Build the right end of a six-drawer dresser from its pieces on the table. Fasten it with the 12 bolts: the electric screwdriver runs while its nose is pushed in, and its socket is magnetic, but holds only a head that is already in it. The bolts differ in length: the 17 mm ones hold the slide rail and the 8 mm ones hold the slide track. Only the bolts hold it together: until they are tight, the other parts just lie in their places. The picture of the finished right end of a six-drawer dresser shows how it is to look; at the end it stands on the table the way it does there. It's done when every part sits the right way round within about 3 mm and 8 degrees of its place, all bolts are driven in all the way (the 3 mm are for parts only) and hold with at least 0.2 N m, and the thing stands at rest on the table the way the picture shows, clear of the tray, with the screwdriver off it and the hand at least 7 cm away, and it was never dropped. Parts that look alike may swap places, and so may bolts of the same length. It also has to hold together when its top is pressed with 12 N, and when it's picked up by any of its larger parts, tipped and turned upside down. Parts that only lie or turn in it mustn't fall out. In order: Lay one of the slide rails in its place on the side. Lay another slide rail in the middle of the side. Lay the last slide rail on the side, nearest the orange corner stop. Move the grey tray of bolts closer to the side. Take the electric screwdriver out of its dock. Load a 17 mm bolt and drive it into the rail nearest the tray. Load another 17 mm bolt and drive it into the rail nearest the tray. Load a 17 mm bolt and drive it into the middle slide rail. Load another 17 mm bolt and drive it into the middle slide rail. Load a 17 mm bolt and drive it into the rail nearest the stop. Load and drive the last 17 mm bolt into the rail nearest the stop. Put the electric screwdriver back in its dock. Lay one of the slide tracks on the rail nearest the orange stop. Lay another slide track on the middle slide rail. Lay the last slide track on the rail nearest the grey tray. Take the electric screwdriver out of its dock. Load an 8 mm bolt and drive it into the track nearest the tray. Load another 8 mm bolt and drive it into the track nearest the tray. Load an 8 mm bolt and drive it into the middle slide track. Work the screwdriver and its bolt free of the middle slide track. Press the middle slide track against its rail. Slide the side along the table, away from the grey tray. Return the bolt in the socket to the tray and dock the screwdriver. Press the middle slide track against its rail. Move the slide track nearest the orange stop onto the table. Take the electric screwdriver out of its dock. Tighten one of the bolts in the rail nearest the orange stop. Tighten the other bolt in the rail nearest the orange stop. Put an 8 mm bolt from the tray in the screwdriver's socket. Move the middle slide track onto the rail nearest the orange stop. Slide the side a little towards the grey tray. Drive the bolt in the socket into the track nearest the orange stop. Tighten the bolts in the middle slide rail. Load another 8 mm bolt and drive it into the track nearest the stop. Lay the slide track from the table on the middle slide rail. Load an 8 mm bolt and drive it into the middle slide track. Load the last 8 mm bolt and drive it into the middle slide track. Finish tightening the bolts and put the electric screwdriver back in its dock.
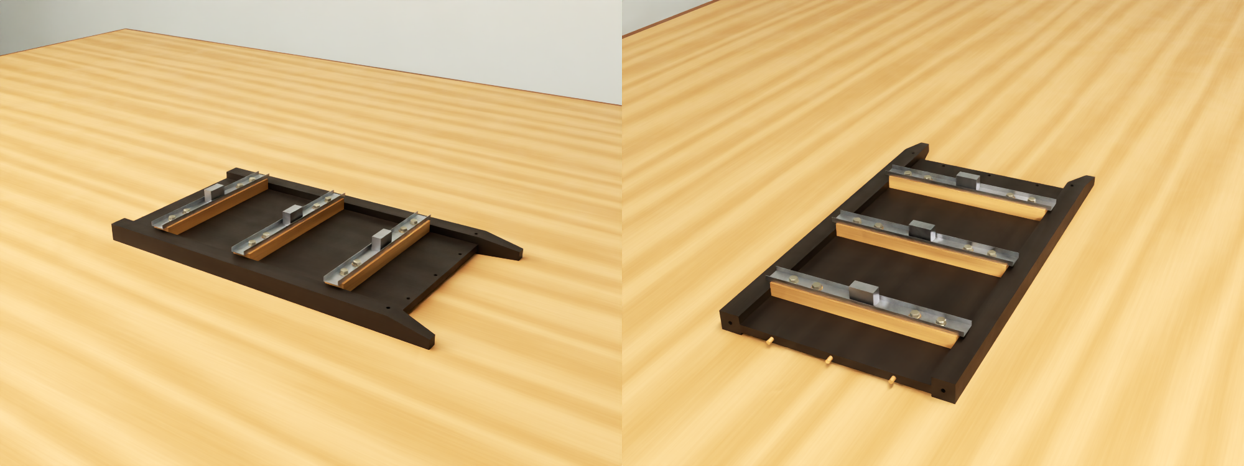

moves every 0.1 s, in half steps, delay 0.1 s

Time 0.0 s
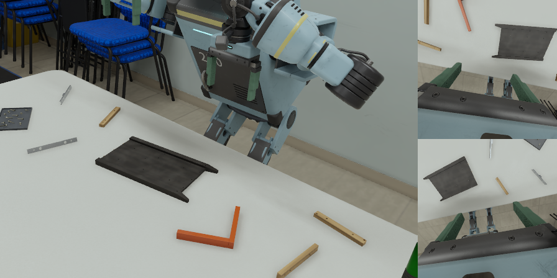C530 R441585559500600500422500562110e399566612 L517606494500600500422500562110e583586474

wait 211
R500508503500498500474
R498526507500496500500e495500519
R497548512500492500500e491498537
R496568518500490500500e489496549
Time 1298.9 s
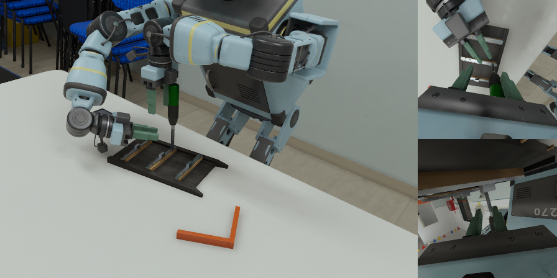C530 R471657525596521519481500598024e427599576 L472638527501600495551503586062e537582489

hold
hold
hold
hold
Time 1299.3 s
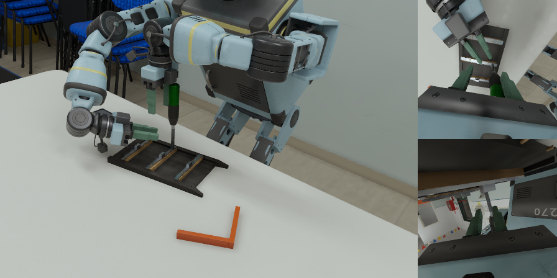C530 R471657525596521519481500598024e427599576 L472638527501600495551503586062e537582489

hold
hold
hold
hold
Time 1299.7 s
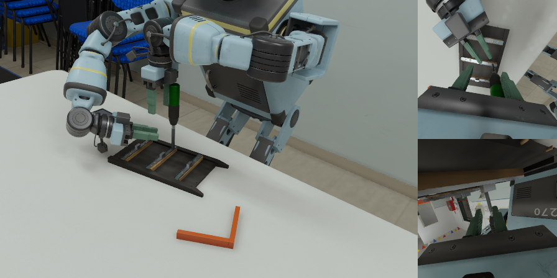C530 R471657525596521519481500598024e427599576 L472638527501600495551503586062e537582489

hold
hold
hold
hold
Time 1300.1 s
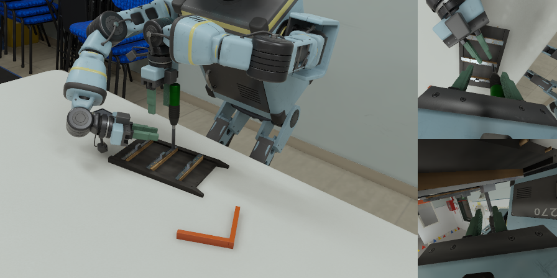C530 R471657525596521519481500598024e427599576 L472638527501600495551503586062e537582489

hold
hold
hold
hold
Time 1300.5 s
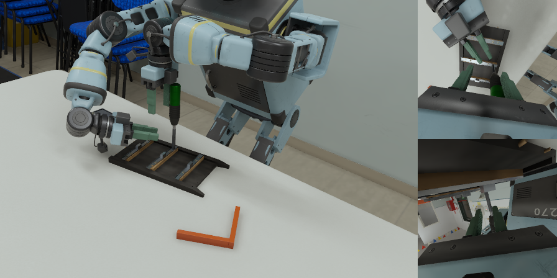C530 R471657525596521519481500598024e427599576 L472638527501600495551503586062e537582489

hold
hold
hold
hold
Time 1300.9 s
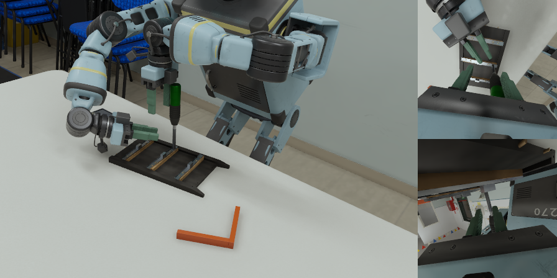C530 R471657525596521519481500598024e427599576 L472638527501600495551503586062e537582489

hold
hold
hold
hold
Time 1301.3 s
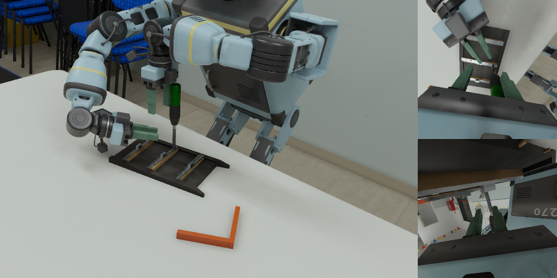C530 R471657525596521519481500598024e427599576 L472638527501600495551503586062e537582489

hold
hold
hold
hold
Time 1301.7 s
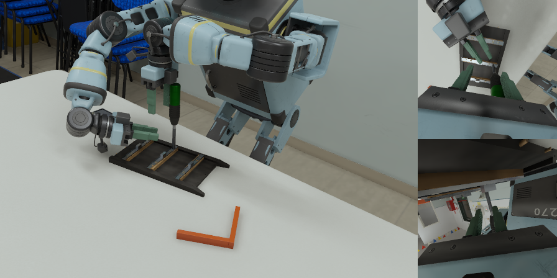C530 R471657525596521519481500598024e427599576 L472638527501600495551503586062e537582489

hold
hold
hold
hold
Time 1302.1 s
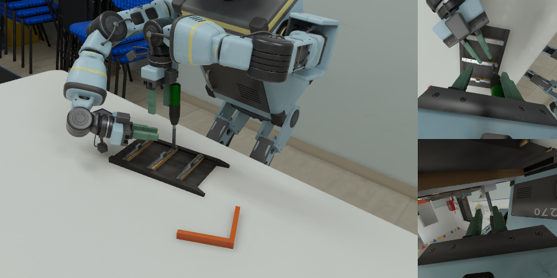C530 R471657525596521519481500598024e427599576 L472638527501600495551503586062e537582489

hold
hold
hold
hold
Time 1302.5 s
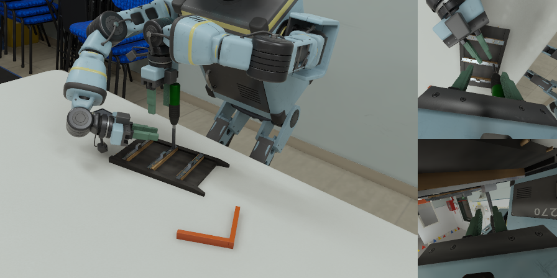C530 R471657525596521519481500598024e427599576 L472638527501600495551503586062e537582489

hold
hold
hold
hold
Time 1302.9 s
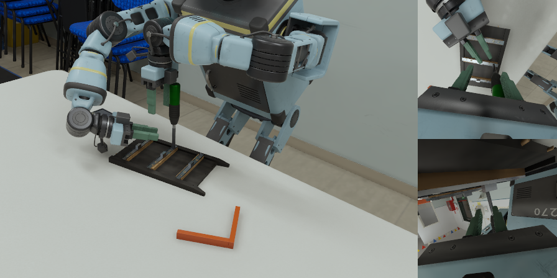C530 R471657525596521519481500598024e427599576 L472638527501600495551503586062e537582489

hold
hold
hold
hold
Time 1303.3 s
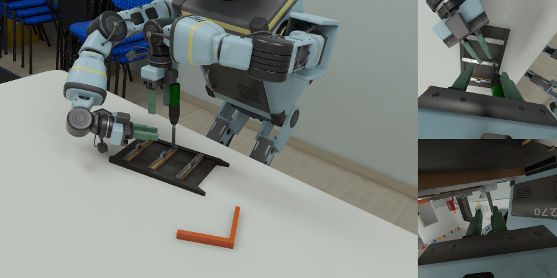C530 R471657525596521519481500598024e427599576 L472638527501600495551503586062e537582489

hold
hold
hold
hold
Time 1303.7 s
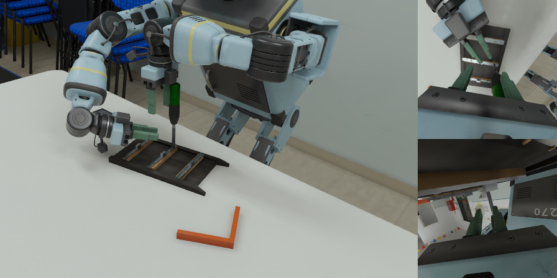C530 R471657525596521519481500598024e427599576 L472638527501600495551503586062e537582489

hold
hold
hold
hold
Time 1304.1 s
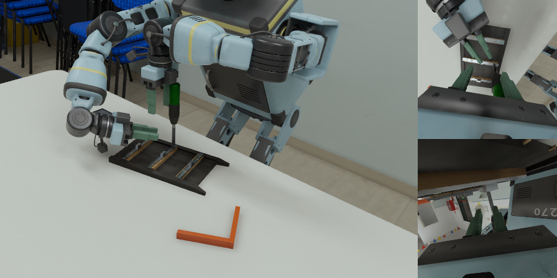C530 R471657525596521519481500598024e427599576 L472638527501600495551503586062e537582489

hold
hold
hold
hold
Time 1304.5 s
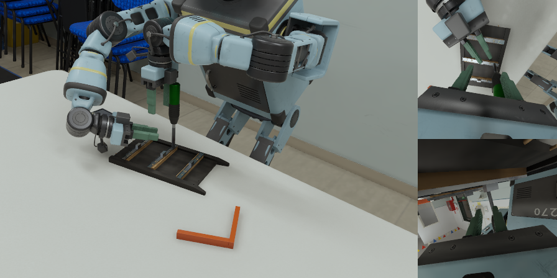C530 R471657525596521519481500598024e427599576 L472638527501600495551503586062e537582489

hold
hold
hold
hold
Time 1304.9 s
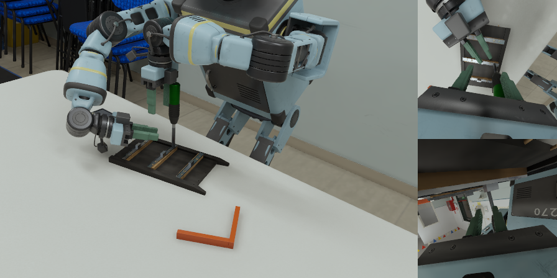C530 R471657525596521519481500598024e427599576 L472638527501600495550504586062e537582489

hold
hold
hold
hold
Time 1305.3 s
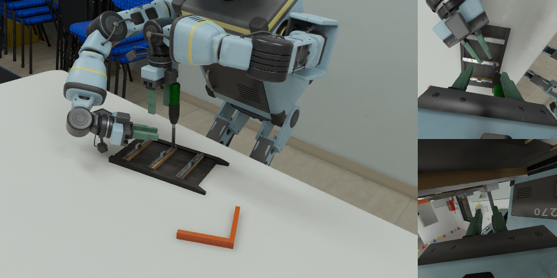C530 R471657525596521519481500598024e427599576 L472638527501600495550504586062e537582489

hold
hold
hold
hold
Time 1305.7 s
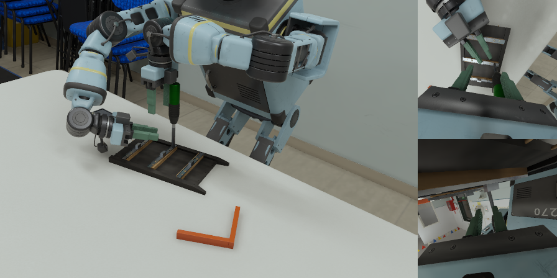C530 R471657525596521519481500598024e427599576 L472638527501600495550504586062e537582489

hold
hold
hold
hold
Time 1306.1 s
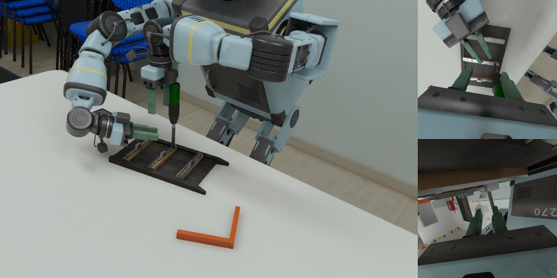C530 R471657525596521519481500598024e427599576 L472638527501600495550504586062e537582489

hold
hold
hold
hold
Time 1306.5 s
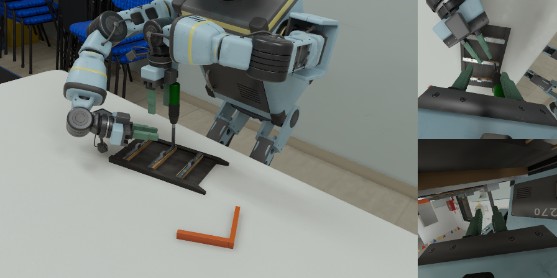C530 R471657525596521519481500598024e427599576 L472638527501600495550504586062e537582489

hold
hold
hold
hold
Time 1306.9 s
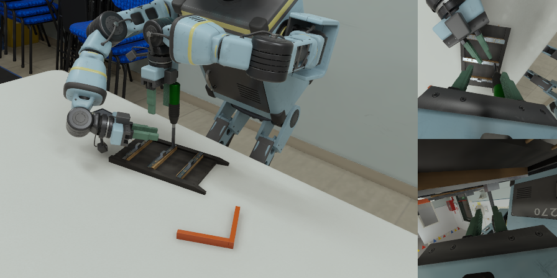C530 R471657525596521519481500598024e427599576 L472638527501600495550504586062e537582489

hold
hold
hold
hold
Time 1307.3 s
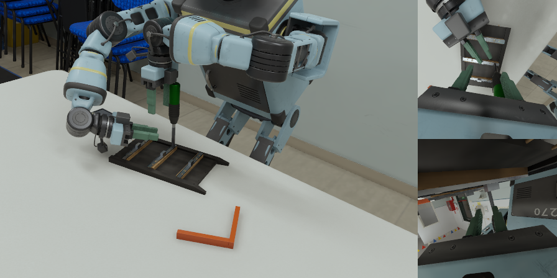C530 R471657525596521519481500598024e427599576 L472638527501600495550504586062e537582489

hold
hold
hold
hold
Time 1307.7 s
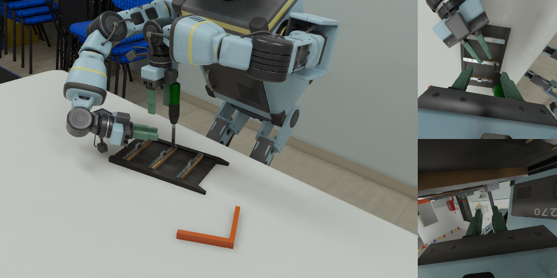C530 R471657525596521519481500598024e427599576 L472638527501600495550504586062e537582489

hold
hold
hold
hold
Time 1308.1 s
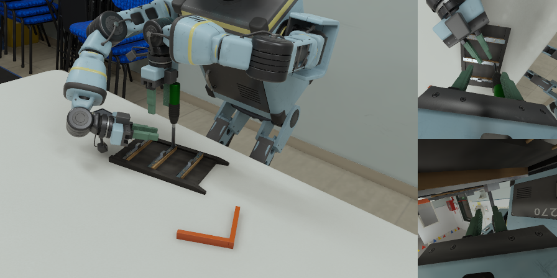C530 R471657525596521519481500598024e427599576 L472638527501600495550504586062e537582489

hold
hold
L500500500
hold
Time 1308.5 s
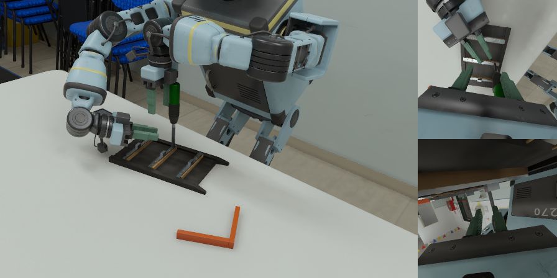C530 R471657525596521519481500598024e427599576 L472638527501600495550504586062e537582489

hold
hold
hold
hold
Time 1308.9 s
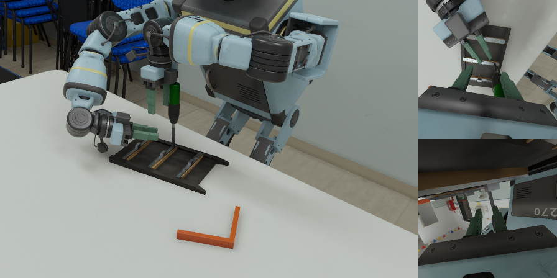C530 R471657525596521519481500598024e427599576 L472638527501600495550504586062e537582489

hold
hold
hold
hold
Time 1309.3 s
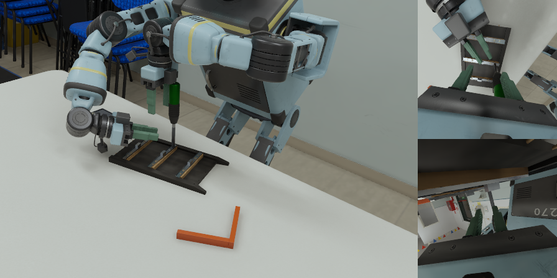C530 R471657525596521519481500598024e427599576 L472638527501600495550504586062e537582489

hold
hold
hold
hold
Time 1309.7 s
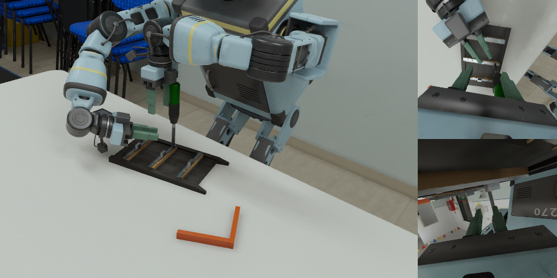C530 R471657525596521519481500598024e427599576 L472638527501600495550504586062e537582489

hold
hold
hold
hold
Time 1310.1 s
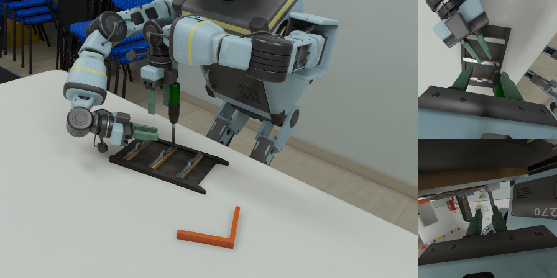C530 R471657525596521519481500598024e427599576 L472638527501600495550504586062e537582489

hold
hold
hold
hold
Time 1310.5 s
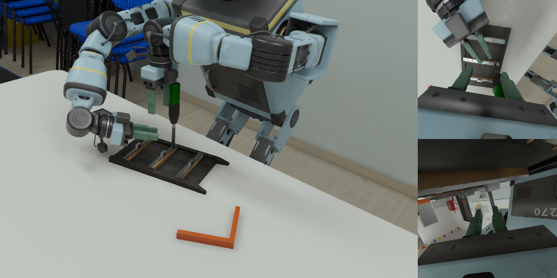C530 R471657525596521519481500598024e427599576 L472638527501600495550504586062e537582489

hold
hold
L501500507502498499500
L504500518502496499500
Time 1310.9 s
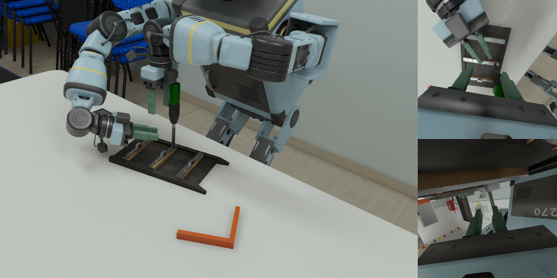C530 R471657525596521519481500598024e427599576 L472638527501600495550504586062e537582489

L507500525501492502500e497492502
L513498526501490502500
L514498525501490502500
L514502522503492500522
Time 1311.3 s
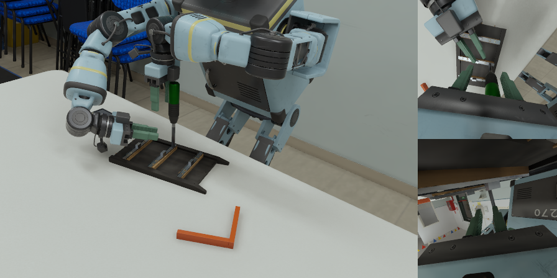C530 R471657525596521519481500598024e427599576 L474638532501600496545503589062e536580490

L510500513
L508500504500498500500
L506500498
L508500494
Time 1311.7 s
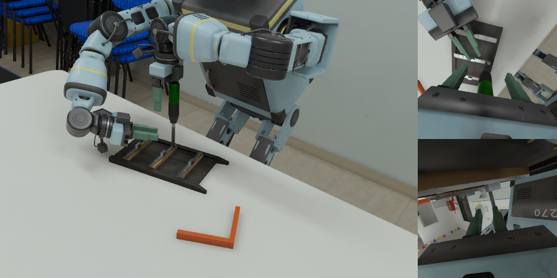C530 R471657525596521519481500598024e427600576 L476638534501600497542503591084e537581490

L512500493
L519500492
L524500491
L524500491
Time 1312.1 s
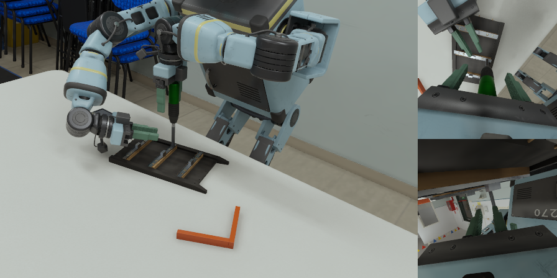C530 R471657525596521519481500598024e427599576 L479638533501600497542503591084e539581488

L516500495
hold
L502500499
hold
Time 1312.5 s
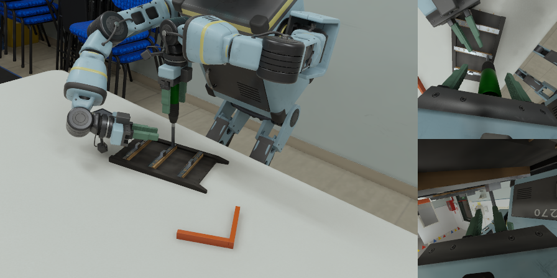C530 R471657525596521519481500598024e427599576 L482638532500600497542503591084e543581487

hold
hold
hold
hold
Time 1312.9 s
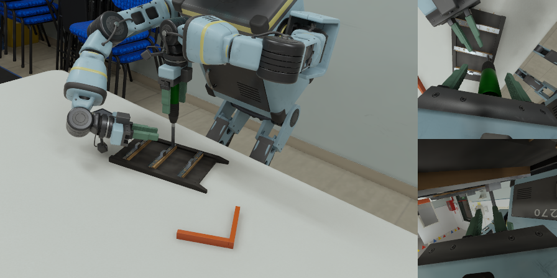C530 R471657525596521519481500598024e427599576 L482638532501600497542503591084e543581487

hold
hold
hold
hold
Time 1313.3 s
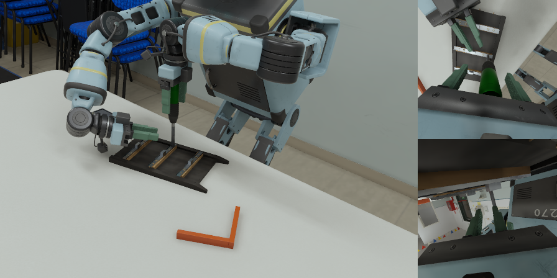C530 R471657525596521519481500598024e427599576 L482638532501600497542503591084e543581487

hold
hold
hold
hold
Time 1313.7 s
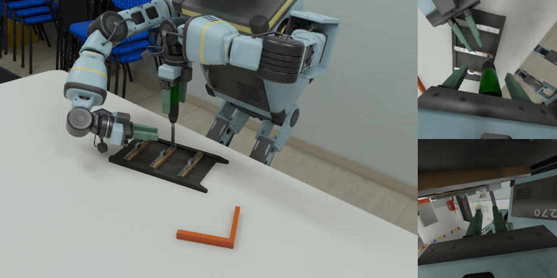C530 R471657525596521519481500598024e427599576 L482638532501600497542503591084e543581487

hold
hold
hold
hold
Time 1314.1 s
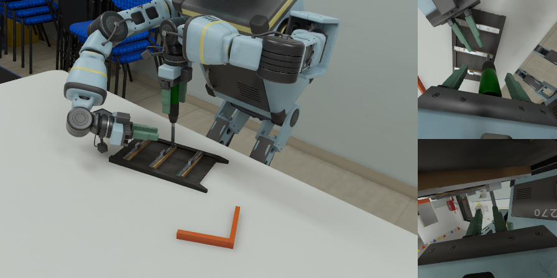C530 R471657525596521519481500598024e427599576 L482638532501600497542503591084e543581487

hold
hold
hold
hold
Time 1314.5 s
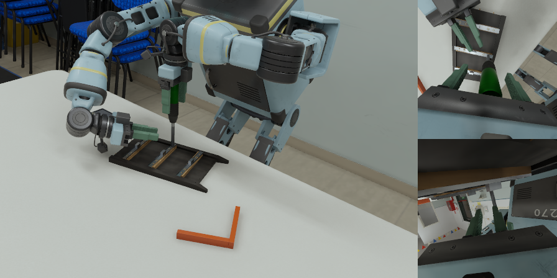C530 R471657525596521519481500598024e427599576 L482638532501600497542503591084e543581487

hold
hold
hold
hold
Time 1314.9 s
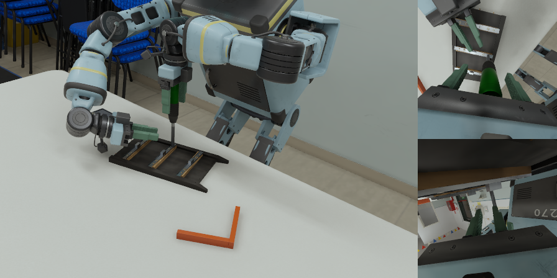C530 R471657525596521519481500598024e427599576 L482638532501600497542503591084e543581487

L500500500500500500466
L498500501
L498500504502500499464
L497500505
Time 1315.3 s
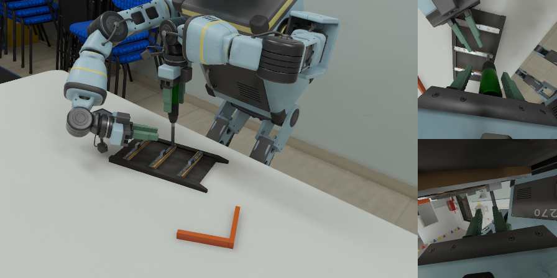C530 R471657525596521519481500598024e427599576 L482638532501600497542502591058e542581487

L495502507
hold
hold
L500500500500500500460
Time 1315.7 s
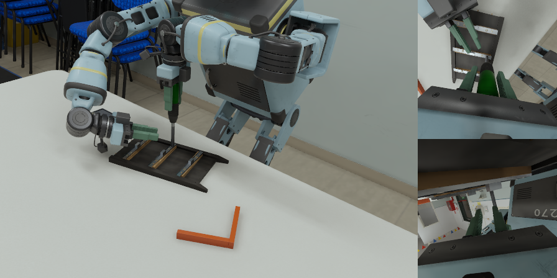C530 R471657525596521519481500598024e427599576 L481638533501600498542502591044e541581487

L500500500500500500460
L500500500500500500490
L500500500500500500490
L500500500500500500490
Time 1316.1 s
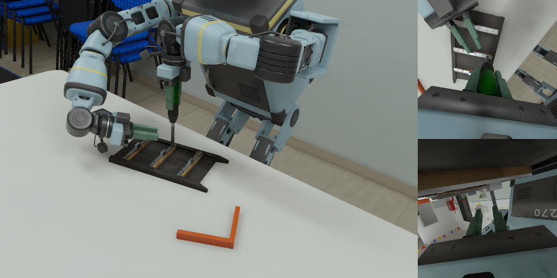C530 R471657525596521519481500598024e427599576 L481638533501600497542502591031e541581487

hold
hold
hold
hold
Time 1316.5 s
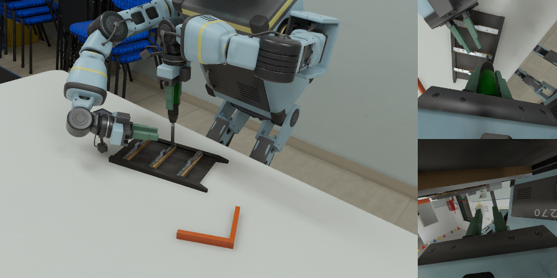C530 R471657525596521519481500598024e427599576 L481638533501600497542502591031e541581487

hold
hold
hold
hold
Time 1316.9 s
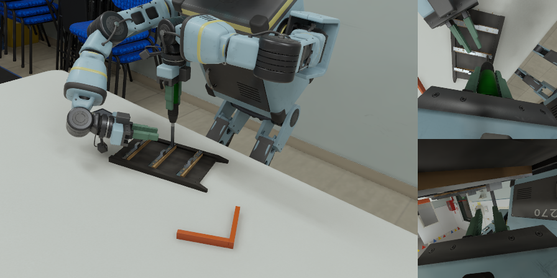C530 R471657525596521519481500598024e427599576 L481638533502600497542502591031e541581487

hold
hold
hold
L500498500501500502500
